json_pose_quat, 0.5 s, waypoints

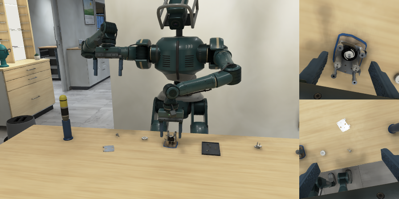R 445 -300 328, 26 0 -97, 0 -100 0, 110. L 481 -1 48, 0 -1 -100, 0 -100 1, 74. Base. Camera 1529 118 530, -94 -19 -28, -19 98 -3
{"right": {"position": [0.445, -0.300, 0.328], "rotation": [0.001, 0.991, 0.001, 0.132], "gripper": 0.110}, "left": {"position": [0.481, -0.001, 0.048], "rotation": [0.003, 1.000, -0.001, 0.002], "gripper": 0.074}, "base": [0.000, 0.000, 0.000]}

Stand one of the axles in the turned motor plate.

{"left": {"position": [0.481, -0.001, 0.086], "rotation": [0.002, 1.000, -0.001, 0.001]}}
